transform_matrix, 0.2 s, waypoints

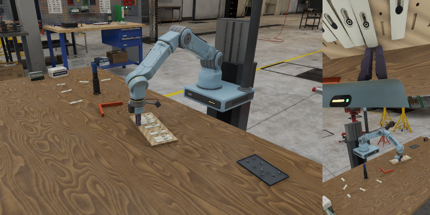R 697 129 25, 0 0 -100, 26 97 0, 8. Base. Camera 1269 994 551, -58 -71 -40, -78 63 0
matrix: -0.967 0.256 -0.003 0.697 0.256 0.967 0.000 0.129 0.003 -0.001 -1.000 0.025; gripper: 0.008
base: 0.000 0.000 0.000

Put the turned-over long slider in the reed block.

matrix: -0.967 0.256 -0.002 0.692 0.256 0.967 0.000 0.131 0.002 -0.001 -1.000 0.026; gripper: 0.009
